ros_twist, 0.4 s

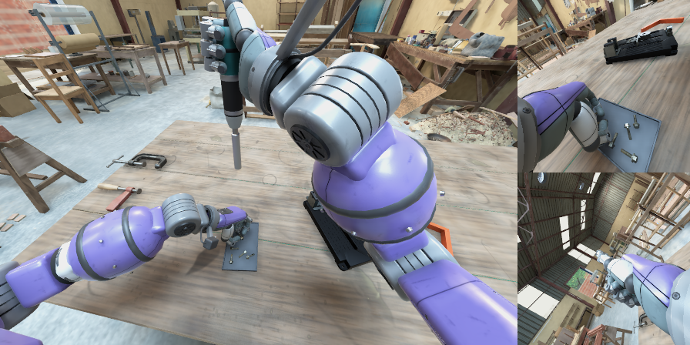R 440 162 504, 1 99 17, 100 -1 3, 0, tips 65 96 80, 22 35 62, 5 31 60, -12 30 57. L 424 113 20, -10 -18 -98, -88 48 0, 3, tips 17 -34 106, 18 -60 108, 7 -44 74, -10 -40 66. Base. Head 10 42. Camera 182 15 515, 73 13 -67, 18 -98 0

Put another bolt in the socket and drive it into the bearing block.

right_twist: {linear: {x: 0.000, y: 0.000, z: 0.000}, angular: {x: 0.00, y: 0.00, z: 0.00}}
right_gripper: {position: 0.000}
right_thumb: {thumb_x: 0.000, thumb_y: 0.000, thumb_z: 0.000}
right_index: {index_x: 0.000, index_y: 0.000, index_z: 0.000}
right_middle: {middle_x: 0.000, middle_y: 0.000, middle_z: 0.000}
right_ring: {ring_x: 0.000, ring_y: 0.000, ring_z: 0.000}
left_twist: {linear: {x: -0.049, y: -0.010, z: -0.005}, angular: {x: -0.01, y: 0.00, z: 0.64}}
left_gripper: {position: 0.004}
left_thumb: {thumb_x: 0.002, thumb_y: 0.002, thumb_z: 0.002}
left_index: {index_x: 0.000, index_y: 0.000, index_z: 0.000}
left_middle: {middle_x: 0.000, middle_y: 0.000, middle_z: 0.000}
left_ring: {ring_x: 0.000, ring_y: 0.000, ring_z: 0.000}
cmd_vel: {linear: {x: 0.000, y: 0.000}, angular: {z: 0.000}}
head: {pan: 0.00, tilt: 0.00}
